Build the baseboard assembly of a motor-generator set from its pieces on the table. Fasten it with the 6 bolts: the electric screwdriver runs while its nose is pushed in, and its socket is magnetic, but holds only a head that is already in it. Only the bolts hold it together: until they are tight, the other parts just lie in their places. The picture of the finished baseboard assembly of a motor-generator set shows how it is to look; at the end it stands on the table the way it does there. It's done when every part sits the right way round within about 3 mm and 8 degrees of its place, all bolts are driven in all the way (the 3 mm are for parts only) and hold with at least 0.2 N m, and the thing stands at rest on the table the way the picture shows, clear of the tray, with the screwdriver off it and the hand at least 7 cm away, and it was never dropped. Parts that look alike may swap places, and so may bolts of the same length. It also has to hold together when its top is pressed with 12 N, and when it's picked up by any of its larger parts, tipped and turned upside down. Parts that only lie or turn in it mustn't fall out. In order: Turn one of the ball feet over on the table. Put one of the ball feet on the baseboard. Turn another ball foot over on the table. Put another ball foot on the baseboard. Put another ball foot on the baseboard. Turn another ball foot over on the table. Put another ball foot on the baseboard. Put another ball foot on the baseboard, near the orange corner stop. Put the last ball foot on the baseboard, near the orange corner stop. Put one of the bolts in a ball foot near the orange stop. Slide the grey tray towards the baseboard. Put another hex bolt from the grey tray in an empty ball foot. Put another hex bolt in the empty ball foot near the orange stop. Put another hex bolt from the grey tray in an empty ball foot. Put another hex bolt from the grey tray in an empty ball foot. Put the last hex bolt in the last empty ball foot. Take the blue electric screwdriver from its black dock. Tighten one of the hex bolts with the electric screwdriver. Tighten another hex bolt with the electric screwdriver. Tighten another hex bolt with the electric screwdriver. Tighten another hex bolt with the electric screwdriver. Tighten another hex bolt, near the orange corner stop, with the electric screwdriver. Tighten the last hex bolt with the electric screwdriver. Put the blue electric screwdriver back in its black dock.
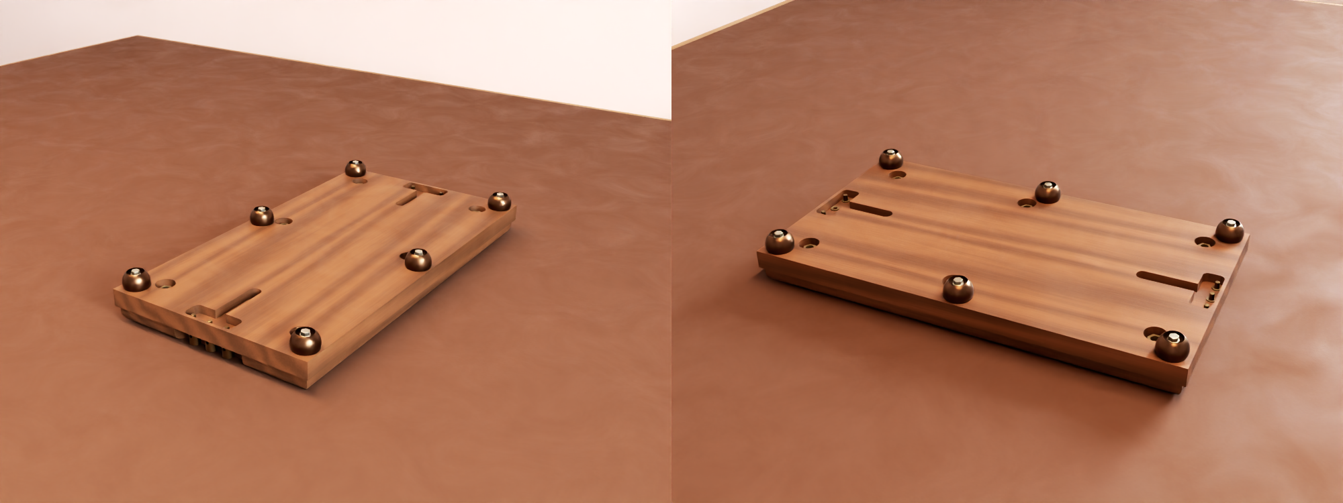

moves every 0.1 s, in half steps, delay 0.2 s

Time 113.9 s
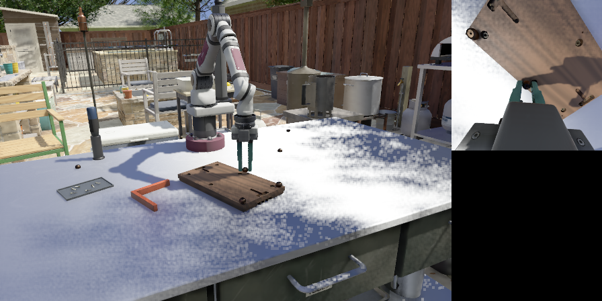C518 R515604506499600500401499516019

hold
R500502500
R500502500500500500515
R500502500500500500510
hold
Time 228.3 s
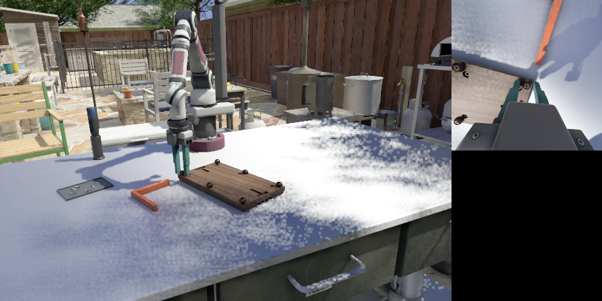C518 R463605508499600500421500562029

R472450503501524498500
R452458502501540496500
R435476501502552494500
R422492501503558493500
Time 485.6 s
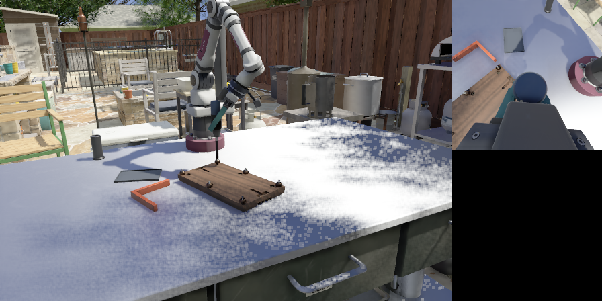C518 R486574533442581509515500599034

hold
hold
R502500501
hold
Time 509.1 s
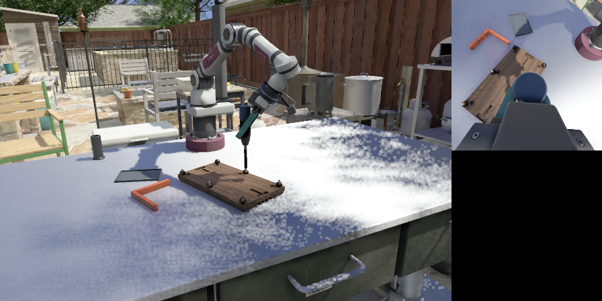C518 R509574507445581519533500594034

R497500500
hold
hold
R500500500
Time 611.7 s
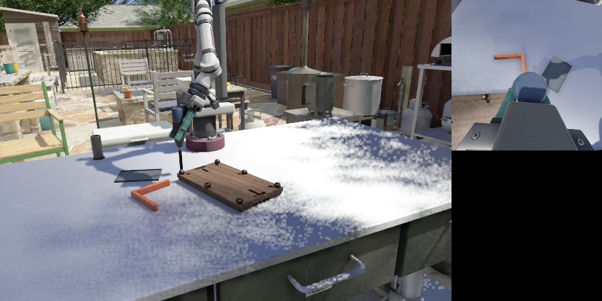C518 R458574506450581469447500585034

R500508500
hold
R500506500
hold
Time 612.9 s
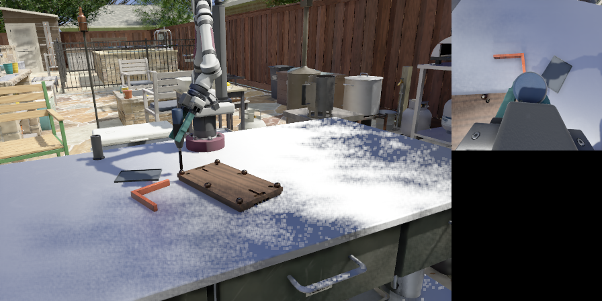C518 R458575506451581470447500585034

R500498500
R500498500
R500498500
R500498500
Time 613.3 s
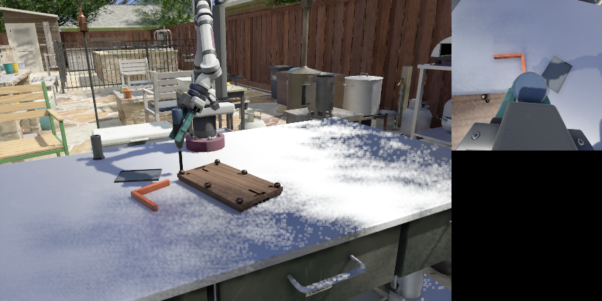C518 R458575506450581470447500585034

hold
hold
hold
hold
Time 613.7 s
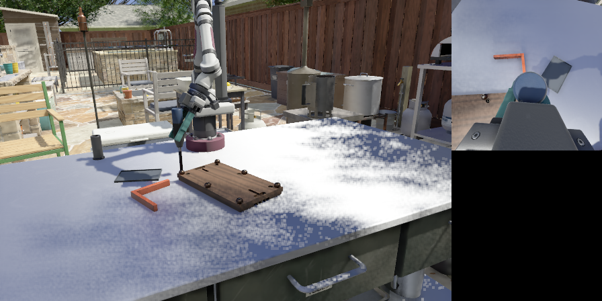C518 R458575506450581470447500585034

hold
hold
hold
hold
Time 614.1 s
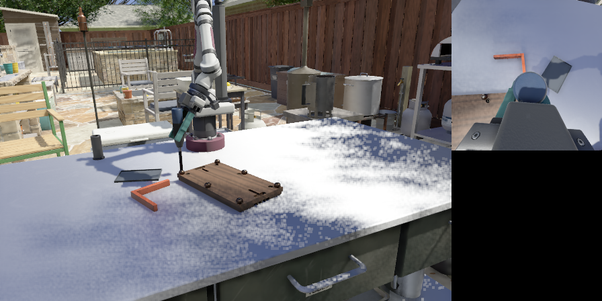C518 R458575506450581470447500585034

hold
hold
hold
R500502500
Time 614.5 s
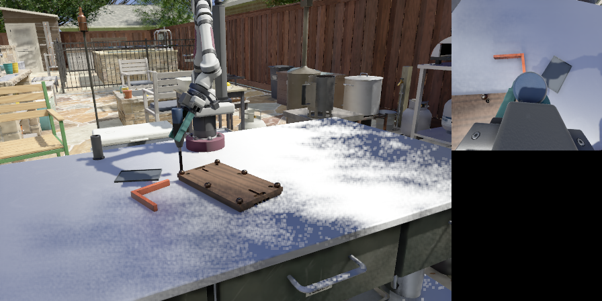C518 R458575506450581470447500585034

R500504500
R500508500
R500510500
hold
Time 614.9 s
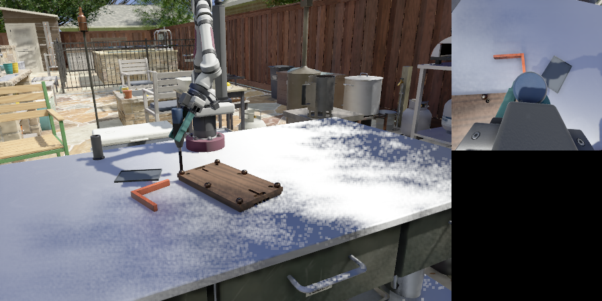C518 R458575506450581470447500585034

hold
hold
R498506499
hold
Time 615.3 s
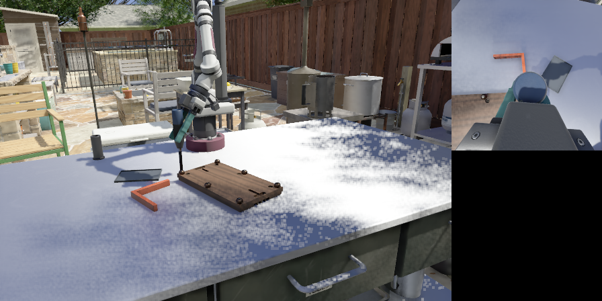C518 R458576506450581470447500585034

hold
hold
hold
hold
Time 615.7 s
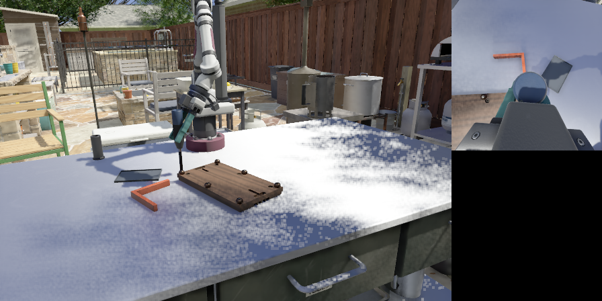C518 R458576506451581470447499585034

R500506500
hold
hold
hold
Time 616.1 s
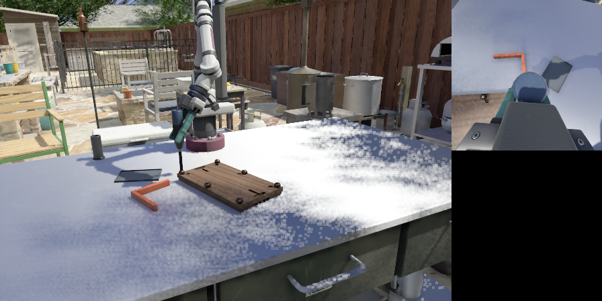C518 R458576506450581470447500585034

hold
hold
hold
hold
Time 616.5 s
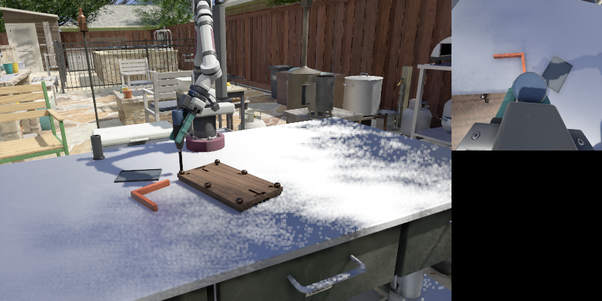C518 R458576506450581470447499585034

R500506500
hold
hold
hold
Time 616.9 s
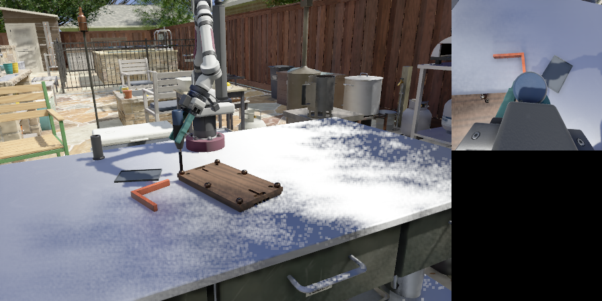C518 R458576506450581470447499585034

R497506500
hold
hold
R500504500
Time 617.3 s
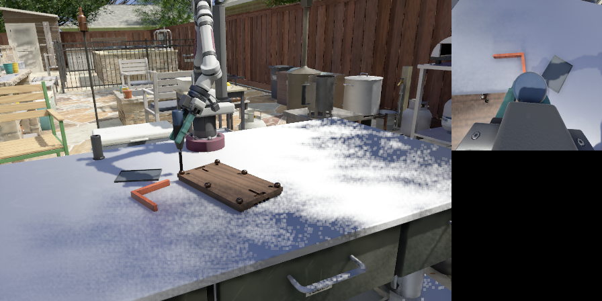C518 R458576506451581470447500585034

hold
R500506500
hold
hold
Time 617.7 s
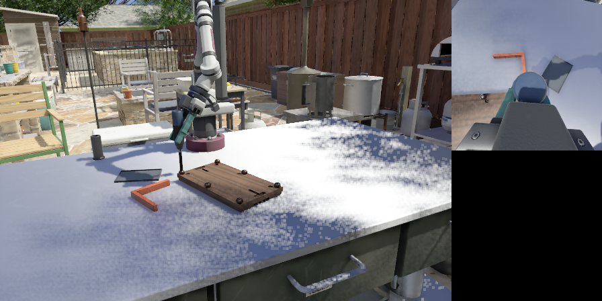C518 R458576506450581470447500585034

hold
hold
hold
hold
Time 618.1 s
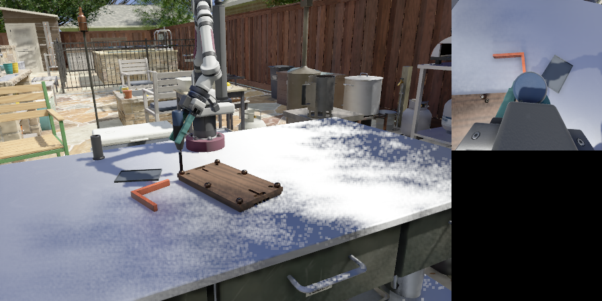C518 R458577506450581470447500585034

hold
hold
hold
R499502502
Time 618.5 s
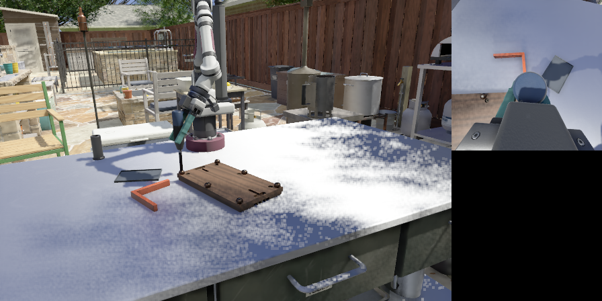C518 R458577506450581469447500585034

R499498502
hold
R498498499
hold
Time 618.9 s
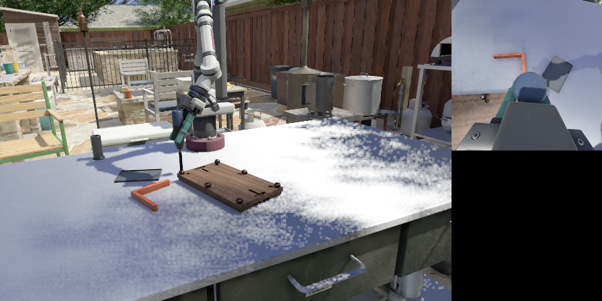C518 R458576506450581469447500585034

hold
hold
R500500500
hold
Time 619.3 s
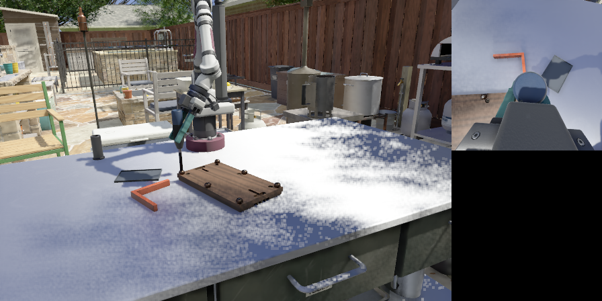C518 R458576506451582470447500585034

hold
hold
hold
hold
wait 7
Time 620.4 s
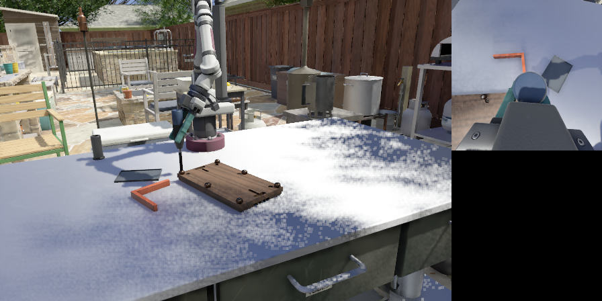C518 R458576506451581470447500585034

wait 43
R500498500
hold
R500496500
R500494500
R500492500
R500492500
R500494500
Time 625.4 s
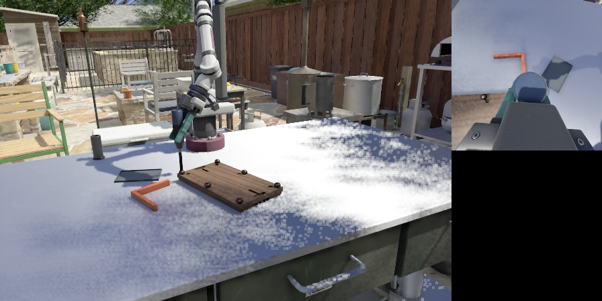C518 R458576506451582470447500585034

R500496500
R500494500
hold
hold
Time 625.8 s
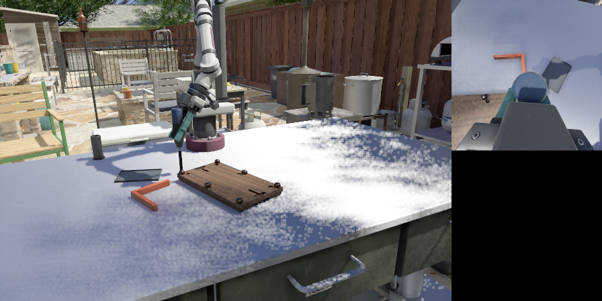C518 R458575506450581469447500585034

R500498500
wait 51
R500496500
R500486500
R500472500
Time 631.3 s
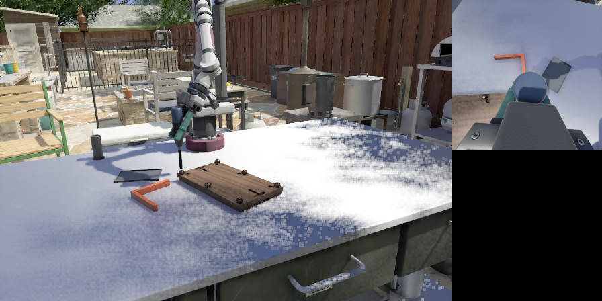C518 R458574506450581469447500585034

R491448505500504500500
R477428512500506500500
R452436528500514500500
R426458543502522501500
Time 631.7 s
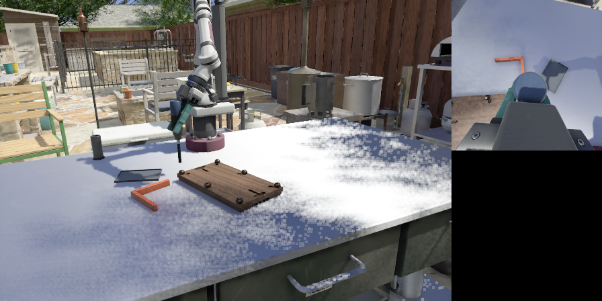C518 R456564507450582470449500586034

R409476555500528503500
R403486560500530503500
R402490564500530503500
R405492567502530501500
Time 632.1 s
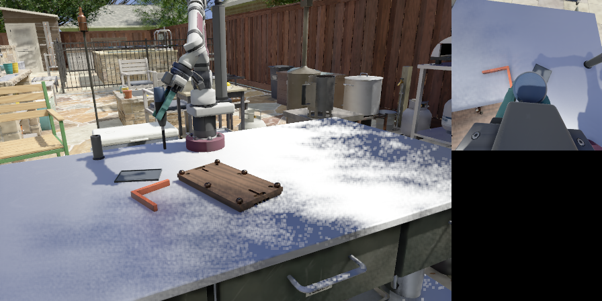C518 R439559517446582479464501593034

R406490568502532501500
R406490568500534503500
R406490568502532504500
R409492568502532504500
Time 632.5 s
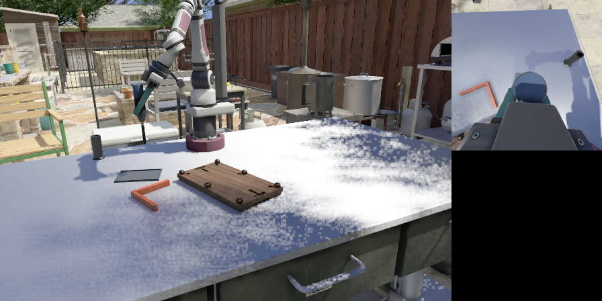C518 R419557531443582491485501599034

R409492568502530501500
R409492568502530501500
R409490568500530503500
R409490571502530504500
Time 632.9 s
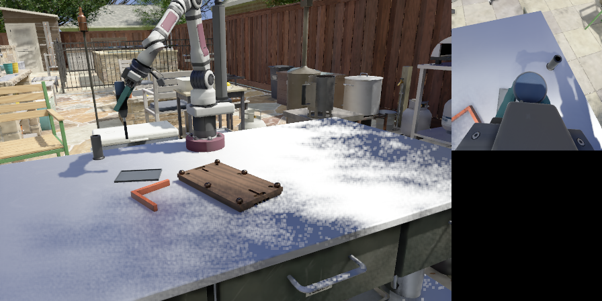C518 R403556543443582502503500600034

R411490572500528503500
R412492573502526501500
R416492576502524501500
R418494575503524503500
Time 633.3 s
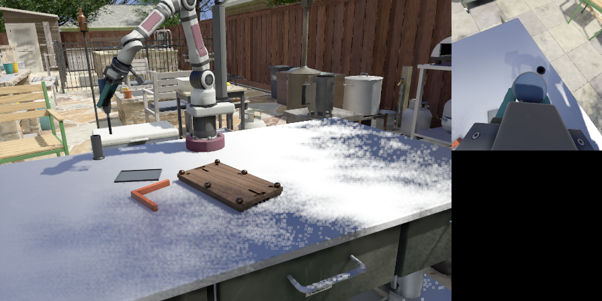C518 R384555557444582513523500597034

R424498575502522504500
R432504568502520504500
R455514546500514503500
R480522522
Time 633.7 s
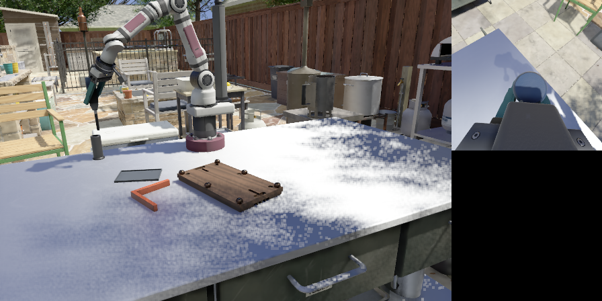C518 R368554573447582522538500593034

R495518506
hold
hold
R500500500
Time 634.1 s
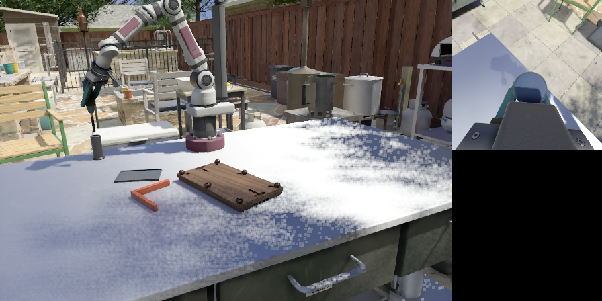C518 R364558577447581525542500591034

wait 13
R500508500
R500520500
R500536500
R500548500
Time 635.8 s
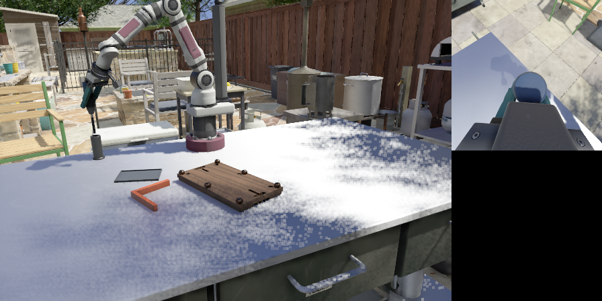C518 R364560577447581525542500591034

R500554500
R501554498
R501552498
R503550500
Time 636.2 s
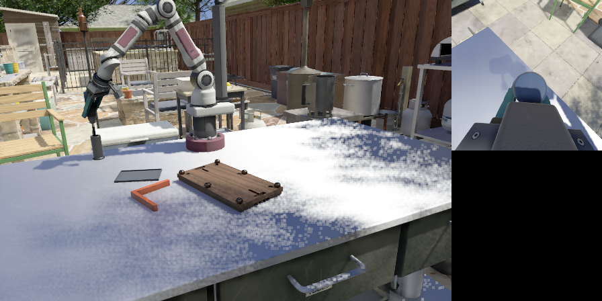C518 R363571577447581525542500591034

R502544501
R502538501
R502530501
R501520498
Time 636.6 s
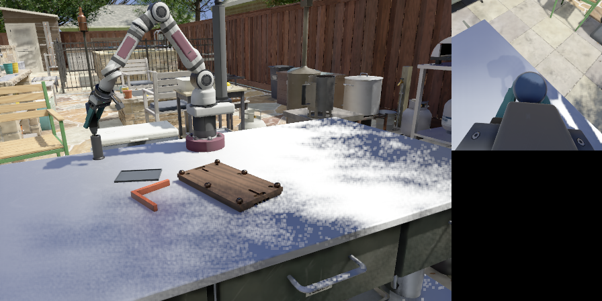C518 R364581577447581525542500591034

R500510500
R499506502500500500528
hold
hold
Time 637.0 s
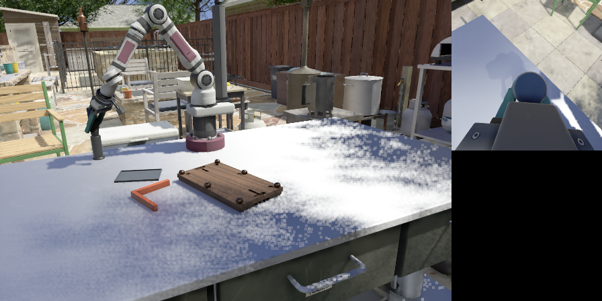C518 R364584577447581524542500591034

R497500500
hold
hold
hold
